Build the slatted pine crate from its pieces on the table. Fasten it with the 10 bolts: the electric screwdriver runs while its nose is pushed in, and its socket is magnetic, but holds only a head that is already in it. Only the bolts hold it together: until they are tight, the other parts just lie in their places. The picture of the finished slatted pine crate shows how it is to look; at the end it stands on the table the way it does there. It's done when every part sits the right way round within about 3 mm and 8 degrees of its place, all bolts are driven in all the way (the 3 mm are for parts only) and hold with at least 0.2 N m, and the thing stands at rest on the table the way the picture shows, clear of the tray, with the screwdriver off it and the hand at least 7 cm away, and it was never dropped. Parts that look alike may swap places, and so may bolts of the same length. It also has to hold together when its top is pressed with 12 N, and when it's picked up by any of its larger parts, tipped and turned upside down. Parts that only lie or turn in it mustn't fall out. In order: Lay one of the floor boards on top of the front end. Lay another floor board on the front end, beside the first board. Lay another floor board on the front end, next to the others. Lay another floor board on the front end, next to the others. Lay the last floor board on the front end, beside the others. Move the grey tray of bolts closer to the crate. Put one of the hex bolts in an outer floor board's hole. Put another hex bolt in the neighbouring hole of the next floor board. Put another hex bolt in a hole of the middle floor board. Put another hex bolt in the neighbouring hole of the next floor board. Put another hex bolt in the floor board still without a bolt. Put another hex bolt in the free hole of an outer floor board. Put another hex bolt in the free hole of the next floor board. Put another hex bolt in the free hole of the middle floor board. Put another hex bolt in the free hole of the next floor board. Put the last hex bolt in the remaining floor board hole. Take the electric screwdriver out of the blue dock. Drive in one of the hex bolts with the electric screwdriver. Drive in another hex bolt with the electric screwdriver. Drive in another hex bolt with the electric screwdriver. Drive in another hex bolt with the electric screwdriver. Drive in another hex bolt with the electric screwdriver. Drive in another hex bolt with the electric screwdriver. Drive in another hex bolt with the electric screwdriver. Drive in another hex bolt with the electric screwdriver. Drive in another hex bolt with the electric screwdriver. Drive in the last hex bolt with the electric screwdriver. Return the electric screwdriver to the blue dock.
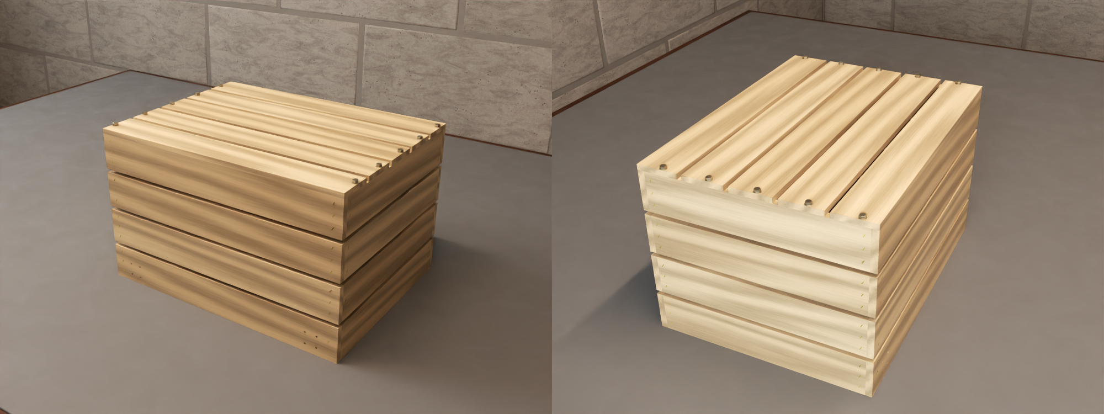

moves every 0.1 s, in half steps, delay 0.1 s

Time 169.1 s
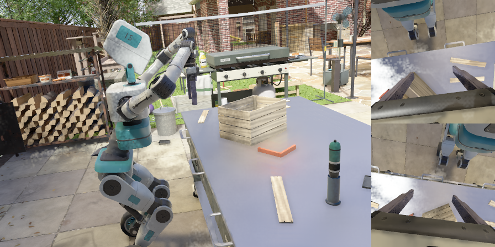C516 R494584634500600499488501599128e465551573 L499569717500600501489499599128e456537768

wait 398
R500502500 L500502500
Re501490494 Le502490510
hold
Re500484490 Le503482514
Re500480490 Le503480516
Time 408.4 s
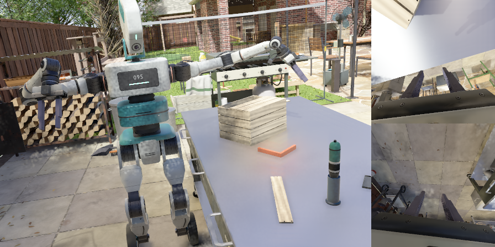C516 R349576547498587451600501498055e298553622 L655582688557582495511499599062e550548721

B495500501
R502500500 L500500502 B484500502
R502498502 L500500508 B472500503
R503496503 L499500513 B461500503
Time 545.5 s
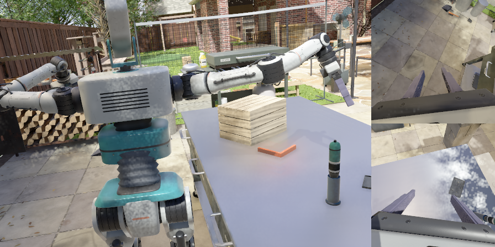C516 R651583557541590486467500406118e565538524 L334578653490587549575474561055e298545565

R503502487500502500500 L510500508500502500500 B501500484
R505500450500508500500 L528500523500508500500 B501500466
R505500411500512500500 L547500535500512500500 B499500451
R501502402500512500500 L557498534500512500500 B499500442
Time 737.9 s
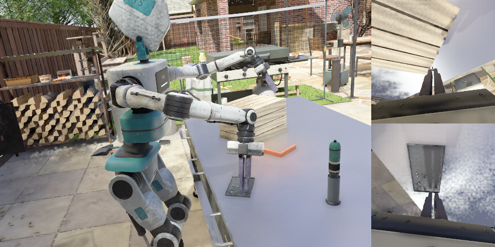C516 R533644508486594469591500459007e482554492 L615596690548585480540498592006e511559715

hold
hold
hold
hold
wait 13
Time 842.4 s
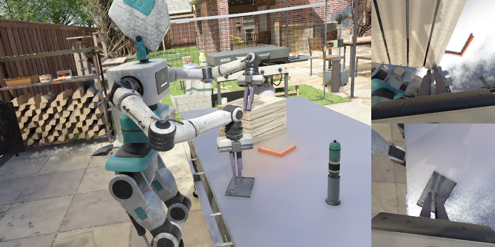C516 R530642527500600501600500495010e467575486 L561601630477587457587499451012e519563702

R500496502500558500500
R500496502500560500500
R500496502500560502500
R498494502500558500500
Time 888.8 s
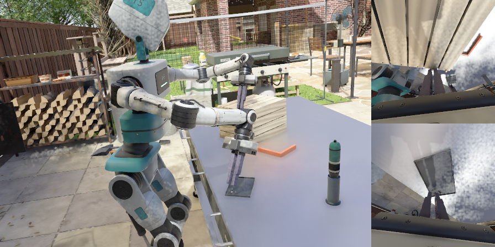C516 R523643519467589467572500430012e486564499 L553601640475585453587499451006e512564712

R500502500500502502500
R500504500500508502500 L500508500
R500506502500514500500 L500506500
R498510502500518500500
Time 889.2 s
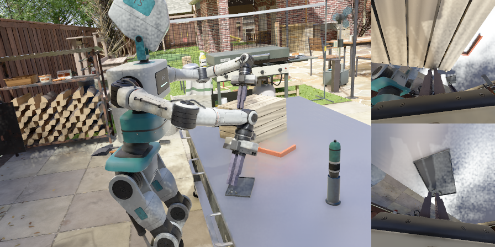C516 R523644519465588469567501426012e486564499 L553601640474585453587499451006e512564712

R498512502500522500500
R498510500500522500500
R498510500500518500500
R500512500500514498500
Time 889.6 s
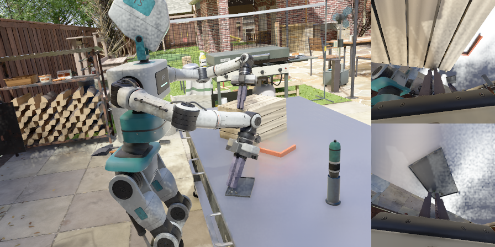C516 R522646519460588475555501417012e486566500 L553601640475585454587499451006e512564712

R500514500500508500500
R500514500
R500512500500500500500
hold
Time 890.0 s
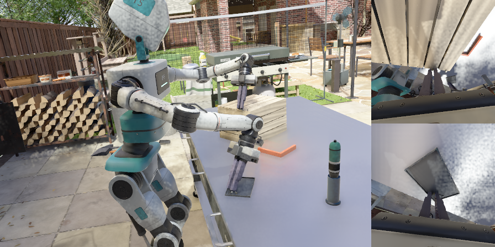C516 R522648519459588476552501415011e486568501 L553601640475585454587499451006e512564712

hold
hold
R500502500500500500488 L500504500500500500514
L500504500500500500506
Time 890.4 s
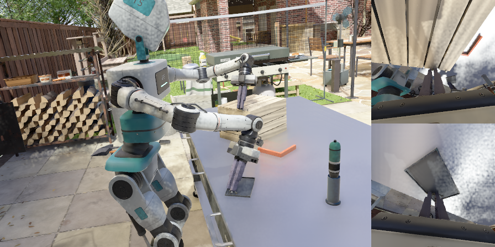C516 R522648519460588476552501415012e486568501 L553601640475585453587499451006e512564712

hold
hold
hold
L500502500
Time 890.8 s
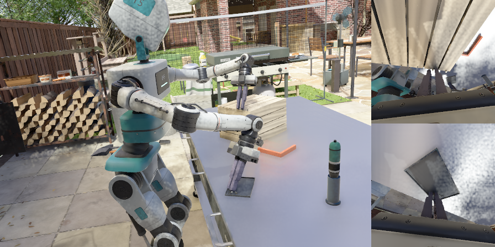C516 R522648519460588476552501415006e486568501 L553601640475585453587499451012e512564712

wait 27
R502498500
R507488503
R519484510
R529492518
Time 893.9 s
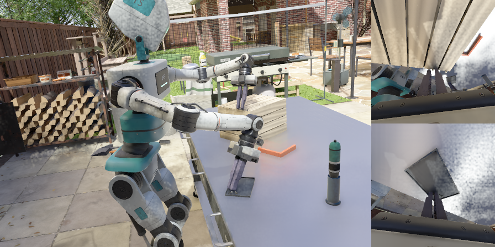C516 R523647520460588477552501415006e488567502 L553601640475585453587499451012e512564712

R529500518
R521506512
R512510506
R505512503
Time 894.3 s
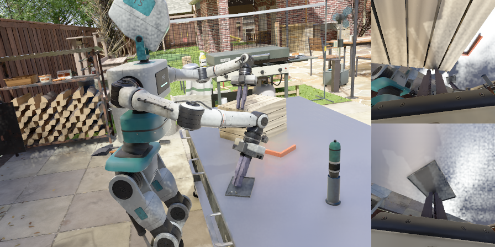C516 R528647523459588477552501415006e491568507 L553601640475585453587499451012e512564712

R502510502500500500515
R500506500500500500508
hold
hold
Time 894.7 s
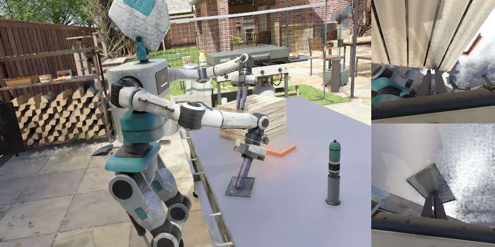C516 R529648523459588476552501415006e491568508 L553601640475585453587499451012e512564712

hold
hold
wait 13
R500500498
R498486498502502498500
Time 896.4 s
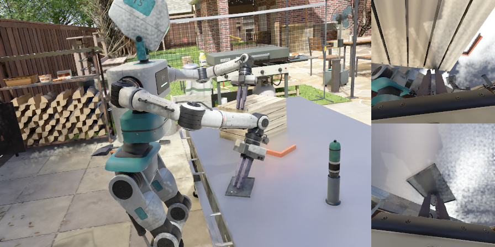C516 R529648523460588476552501415014e491568508 L553601640475585453587499451012e512564712

R498472498504504491500
R498466498509510477500
R496466499514516464496
R491462498521520456500
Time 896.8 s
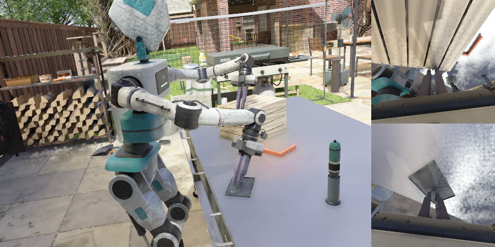C516 R528644523467592481549499413014e487565500 L553601640475585453587499451012e512564712

R489466498523520456500
R494494499519516467500
R496526501512512481500
R500538500506506490500
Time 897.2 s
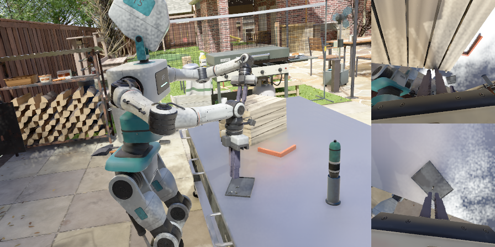C516 R526639523497600499535500406010e466563482 L553601640475585453587499451012e512564712

R500534500
R500518500
R500506500
hold
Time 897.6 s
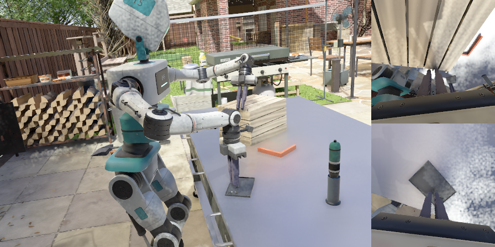C516 R526644523500600501534501406010e465565481 L553601640475585453587499451012e512564712

hold
hold
hold
hold
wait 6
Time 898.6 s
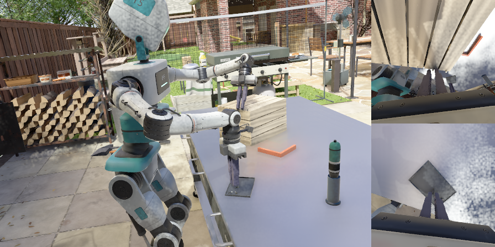C516 R526645523500600501534501406010e465565481 L553601640475585453587499451012e512564712

hold
hold
hold
hold
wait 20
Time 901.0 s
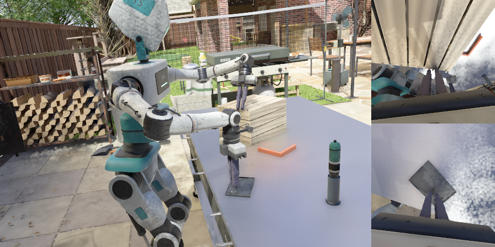C516 R526645523500600501534501406010e465565481 L553601640475585453587499451012e512564712

hold
hold
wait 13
R500500500500502500500
R500504502500506500500
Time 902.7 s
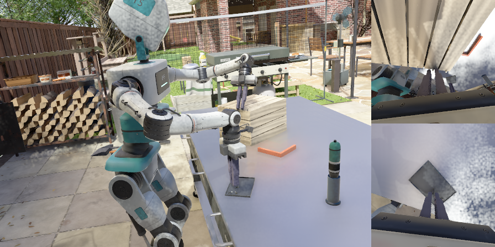C516 R526644523500600501533501406010e465565481 L553601640475585453587499451012e512564712

R498508502500512500500
R498512502500516500500
R498514502500516500500
R498516502500512500500
